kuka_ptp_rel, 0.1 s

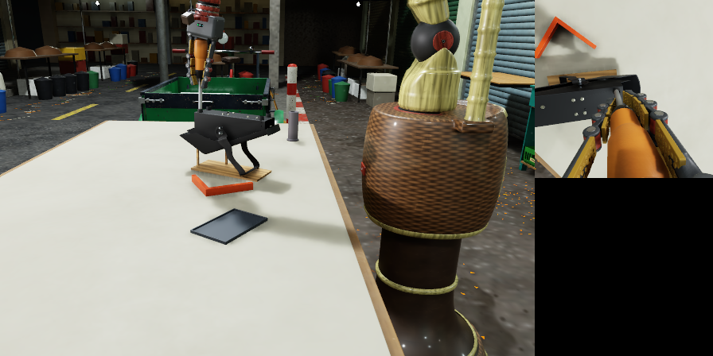R joints -3 18 22 84 -6 46 122, 691 19 270, 17 -6 -98, 89 -41 18, 28. Torso joints 215. Base. Camera 454 1289 400, 3 -95 -31, -100 -3 1

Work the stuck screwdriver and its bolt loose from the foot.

GRIP(6.6)
